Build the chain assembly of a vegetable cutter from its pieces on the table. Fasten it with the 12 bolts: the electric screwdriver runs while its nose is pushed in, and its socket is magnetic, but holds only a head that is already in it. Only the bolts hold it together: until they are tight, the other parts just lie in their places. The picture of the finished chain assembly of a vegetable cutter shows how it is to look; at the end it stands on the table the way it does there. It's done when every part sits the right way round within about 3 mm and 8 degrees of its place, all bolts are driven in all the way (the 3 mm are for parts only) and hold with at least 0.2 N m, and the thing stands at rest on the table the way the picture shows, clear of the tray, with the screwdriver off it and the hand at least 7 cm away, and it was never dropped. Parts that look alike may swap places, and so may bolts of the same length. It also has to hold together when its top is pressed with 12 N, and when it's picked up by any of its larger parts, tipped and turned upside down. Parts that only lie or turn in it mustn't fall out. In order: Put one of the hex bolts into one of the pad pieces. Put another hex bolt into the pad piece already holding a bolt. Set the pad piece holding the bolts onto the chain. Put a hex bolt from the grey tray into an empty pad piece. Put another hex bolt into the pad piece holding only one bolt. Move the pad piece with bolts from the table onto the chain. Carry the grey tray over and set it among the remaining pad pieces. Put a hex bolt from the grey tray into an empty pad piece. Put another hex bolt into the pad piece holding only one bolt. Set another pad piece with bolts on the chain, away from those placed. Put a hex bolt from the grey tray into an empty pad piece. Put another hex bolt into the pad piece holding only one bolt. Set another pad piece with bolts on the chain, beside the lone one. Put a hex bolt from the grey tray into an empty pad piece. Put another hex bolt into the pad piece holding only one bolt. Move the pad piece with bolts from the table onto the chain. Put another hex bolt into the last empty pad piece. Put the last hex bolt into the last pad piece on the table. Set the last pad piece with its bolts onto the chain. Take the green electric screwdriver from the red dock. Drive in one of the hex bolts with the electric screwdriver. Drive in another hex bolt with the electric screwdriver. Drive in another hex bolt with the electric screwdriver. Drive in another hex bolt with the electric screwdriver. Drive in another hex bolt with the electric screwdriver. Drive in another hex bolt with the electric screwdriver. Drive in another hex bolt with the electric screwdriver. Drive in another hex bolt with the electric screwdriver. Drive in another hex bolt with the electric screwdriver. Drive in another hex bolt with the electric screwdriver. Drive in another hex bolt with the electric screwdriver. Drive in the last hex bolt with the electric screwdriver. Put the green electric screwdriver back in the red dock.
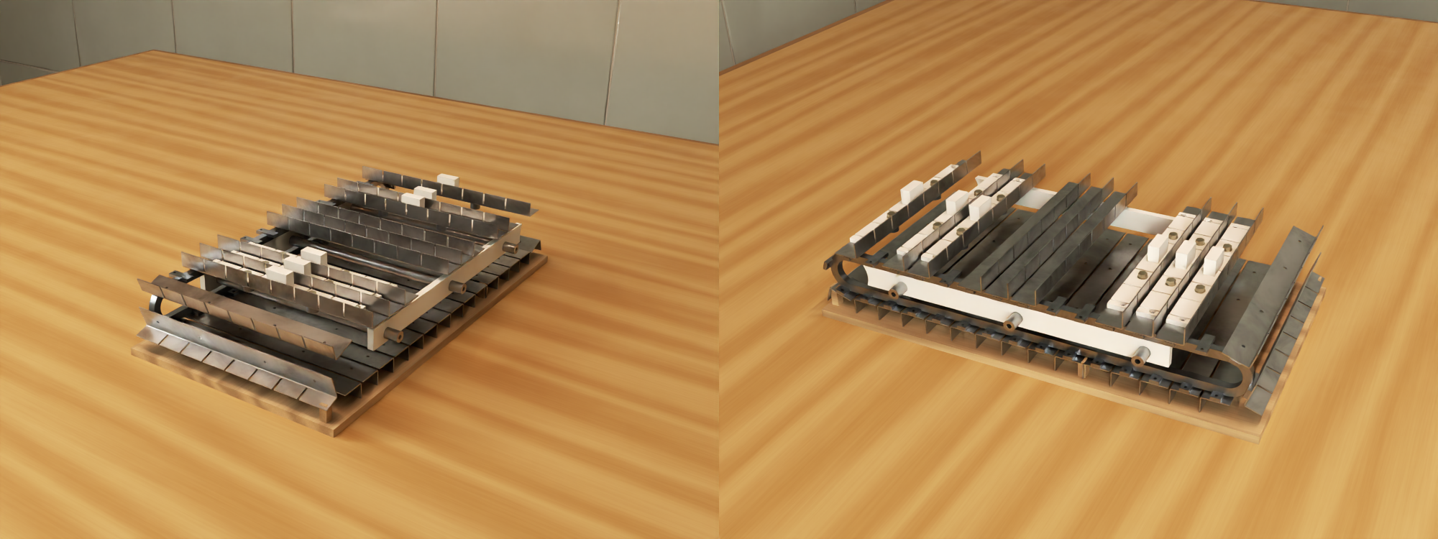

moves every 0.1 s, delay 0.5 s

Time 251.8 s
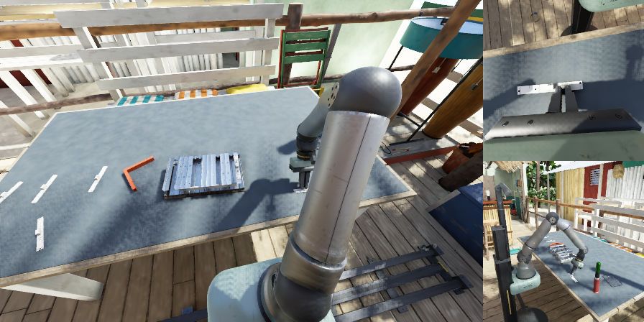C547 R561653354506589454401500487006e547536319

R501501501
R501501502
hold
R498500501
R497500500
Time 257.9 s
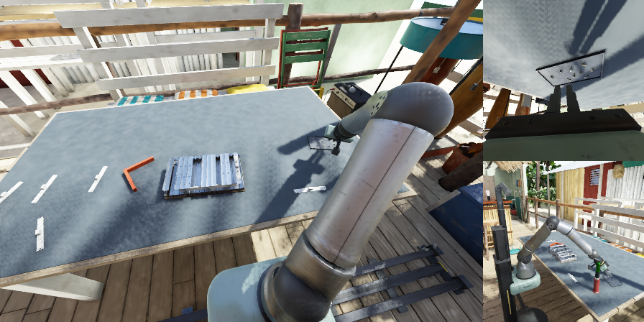C547 R607642417522575563406500533010e566540315

hold
hold
hold
hold
hold
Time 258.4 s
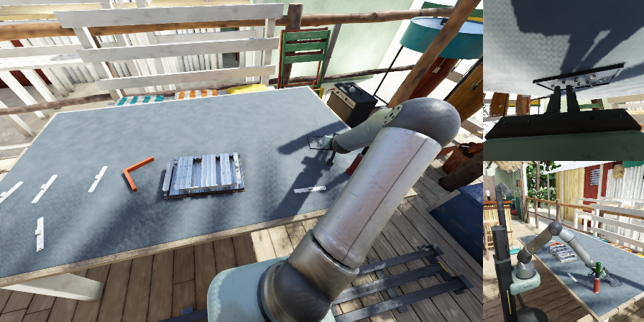C547 R609651420526564572406500533010e576547317

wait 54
R500501500
R499502500
R499503500
R499504500
R500504500500499500500
R500504500
hold
R500502500
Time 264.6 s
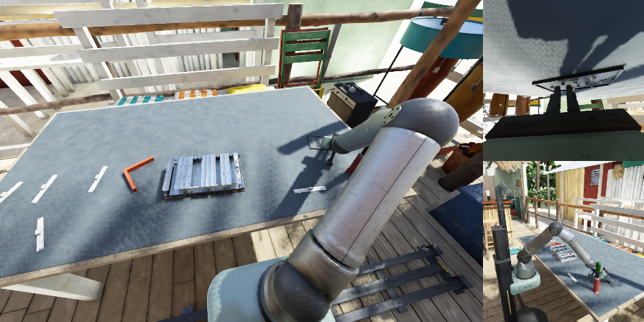C547 R608651420526564572406500533010e576548317

hold
hold
hold
hold
hold
hold
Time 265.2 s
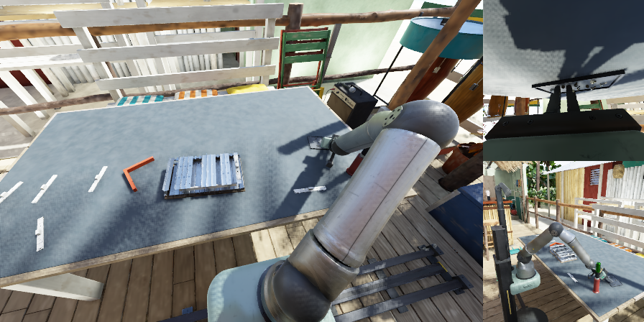C547 R609652420525564573405500533010e578549317

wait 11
R499502500500500501497
R499502500500500501506
R500502500499500500497
hold
hold
hold
R500502500500500500506
hold
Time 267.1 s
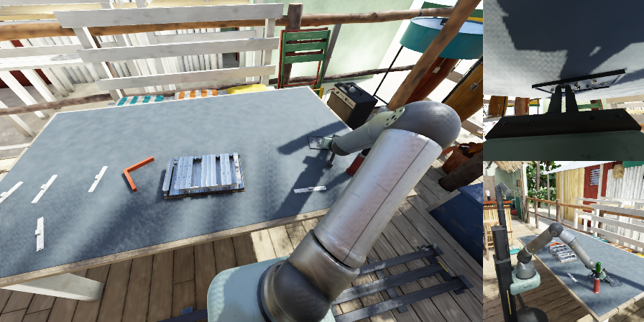C547 R609652420525564573405500533007e578549317

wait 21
R500501500
R500497500
R498493500498500501500
R494487498495500502500
R490486496490500503500
R485488494484500505500
